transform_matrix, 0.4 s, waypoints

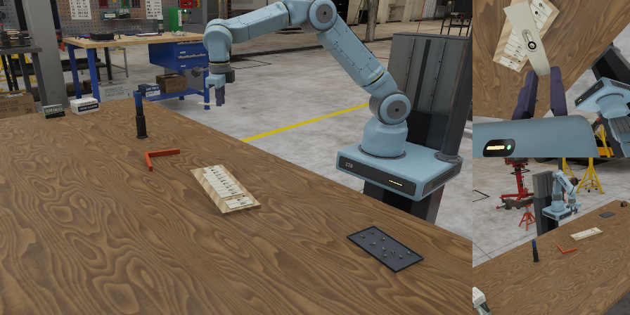R 583 -285 250, -2 3 -100, -83 -56 0, 19. Base. Camera 1272 631 551, -58 -71 -40, -77 63 0
matrix: 0.558 -0.830 -0.021 0.583 -0.829 -0.558 0.031 -0.285 -0.037 0.000 -0.999 0.250; gripper: 0.019
base: 0.000 0.000 0.000

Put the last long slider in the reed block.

matrix: 0.110 -0.994 0.001 0.610 -0.993 -0.110 0.033 -0.248 -0.032 -0.005 -0.999 0.223; gripper: 0.013
